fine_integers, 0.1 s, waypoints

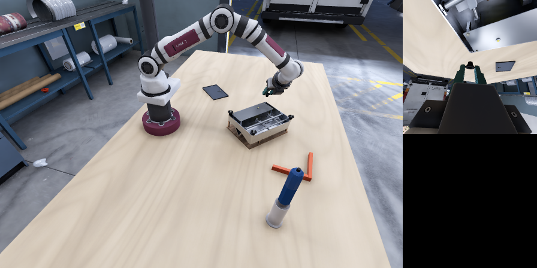R 444 214 126, -21 65 -73, -95 -32 -2, 22. Camera 400 -648 591, -23 71 -66, 95 30 0
44396,21397,12641,-21005,14955,8073,2250

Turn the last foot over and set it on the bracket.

44864,21102,11142,-20822,14753,8339,1716
